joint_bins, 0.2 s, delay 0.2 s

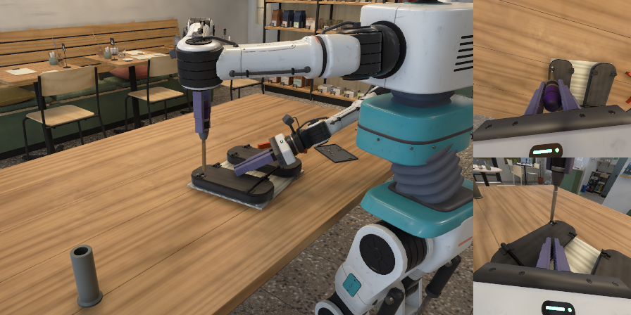R joints 50 -3 -101 83 -9 -34 -110, 399 287 59, 44 78 -44, 87 -49 0, 8. L joints 82 69 -77 103 88 -96 -110, 441 381 204, 1 1 -100, 60 -80 0, 32. Torso joints 380. Base. Camera -483 880 565, 76 -51 -40, -55 -83 0

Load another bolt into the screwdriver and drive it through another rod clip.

128 128 128 128 128 128 128 18 128 128 128 128 128 128 128 0 128 128 128 128
